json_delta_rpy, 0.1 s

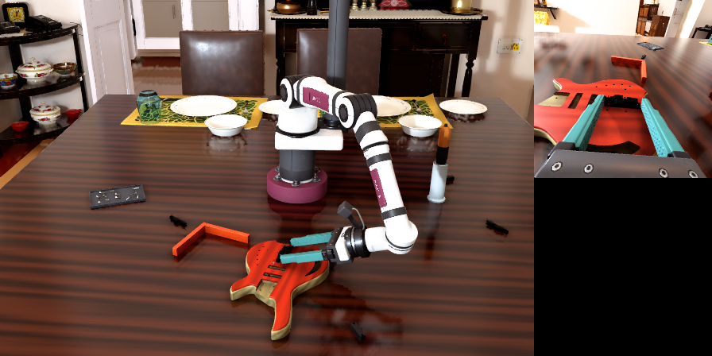R 379 -8 799, -27 -90 -33, -96 29 -1, 63. Camera 1430 4 1467, -90 -6 -42, -6 100 -1

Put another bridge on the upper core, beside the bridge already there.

{"arm": {"grip": 0.66}}
